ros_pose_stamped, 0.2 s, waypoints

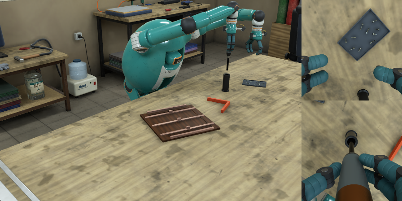R 462 141 273, 1 0 -100, 70 -71 0, 21, tips 0 -20 145, 12 17 146, -12 18 146. L 494 378 200, -1 0 -100, 93 -37 -1, 56, tips 0 36 134, 12 -38 138, -12 -38 138. Base. Camera 1552 -1543 813, -66 63 -41, 69 72 -1
right_pose: {position: {x: 0.4621, y: 0.1406, z: 0.2727}, orientation: {x: 0.925, y: 0.379, z: 0.004, w: 0.001}}
right_gripper: {position: 0.0209}
right_thumb: {thumb_x: 0.0000, thumb_y: -0.0203, thumb_z: 0.1446}
right_index: {index_x: 0.0115, index_y: 0.0171, index_z: 0.1456}
right_middle: {middle_x: -0.0115, middle_y: 0.0184, middle_z: 0.1458}
left_pose: {position: {x: 0.4940, y: 0.3776, z: 0.1996}, orientation: {x: -0.828, y: -0.561, z: 0.007, w: 0.002}}
left_gripper: {position: 0.0564}
left_thumb: {thumb_x: 0.0000, thumb_y: 0.0359, thumb_z: 0.1343}
left_index: {index_x: 0.0115, index_y: -0.0375, index_z: 0.1384}
left_middle: {middle_x: -0.0115, middle_y: -0.0377, middle_z: 0.1383}
base: {forward: 0.0000, left: 0.0000, turn_left: 0.000}

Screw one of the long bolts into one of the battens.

right_pose: {position: {x: 0.4620, y: 0.1405, z: 0.2736}, orientation: {x: 0.925, y: 0.379, z: 0.003, w: 0.000}}
right_gripper: {position: 0.0060}
right_thumb: {thumb_x: 0.0000, thumb_y: -0.0052, thumb_z: 0.1386}
right_index: {index_x: 0.0115, index_y: 0.0062, index_z: 0.1416}
right_middle: {middle_x: -0.0115, middle_y: 0.0055, middle_z: 0.1409}
left_pose: {position: {x: 0.5233, y: 0.3989, z: 0.1726}, orientation: {x: -0.828, y: -0.561, z: 0.001, w: 0.002}}
left_gripper: {position: 0.0715}
left_thumb: {thumb_x: 0.0000, thumb_y: 0.0419, thumb_z: 0.1414}
left_index: {index_x: 0.0115, index_y: -0.0415, index_z: 0.1434}
left_middle: {middle_x: -0.0115, middle_y: -0.0417, middle_z: 0.1433}
base: {forward: 0.0000, left: -0.0002, turn_left: 0.000}
